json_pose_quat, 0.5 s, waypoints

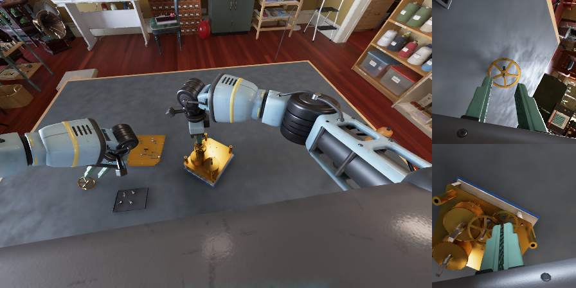R 537 -1 96, -6 0 -100, 100 -3 -6, 3. L 464 398 59, -23 75 -62, -21 58 79, 31. Camera 160 -11 593, 57 -9 -82, -15 -99 0
{"right": {"position": [0.537, -0.001, 0.096], "rotation": [0.019, -0.716, -0.697, 0.023], "gripper": 0.003}, "left": {"position": [0.464, 0.398, 0.059], "rotation": [0.060, 0.146, -0.887, -0.434], "gripper": 0.031}}

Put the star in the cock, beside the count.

{"right": {"position": [0.537, -0.002, 0.093], "rotation": [0.019, -0.720, -0.694, 0.023], "gripper": 0.000}}
